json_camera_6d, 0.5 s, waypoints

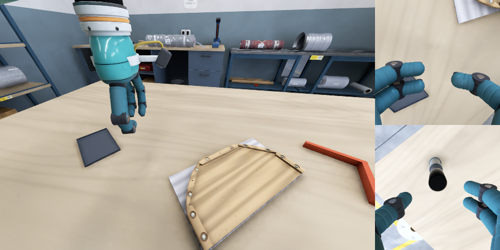R 816 103 -116, -4 79 61, -74 -43 51, 65, tips 0 -42 145, 12 41 147, -12 41 147. L -108 -7 261, 0 80 59, 15 59 -80, 30, tips 0 24 130, 12 -22 131, -12 -22 131. Base. Head 12 36. Camera 299, 0 -81 -59
{"right": {"position": [0.816, 0.103, -0.116], "rotation": [-0.666, 0.432, -0.608, -0.745, -0.426, 0.514], "gripper": 0.065, "thumb": [0.000, -0.042, 0.145], "index": [0.012, 0.041, 0.147], "middle": [-0.012, 0.041, 0.147]}, "left": {"position": [-0.108, -0.007, 0.261], "rotation": [0.989, -0.086, 0.123, 0.150, 0.587, -0.796], "gripper": 0.030, "thumb": [0.000, 0.024, 0.130], "index": [0.012, -0.022, 0.131], "middle": [-0.012, -0.022, 0.131]}, "base": [0.000, 0.000, 0.000], "head": [0.205, 0.629]}

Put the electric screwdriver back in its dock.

{"done": true}
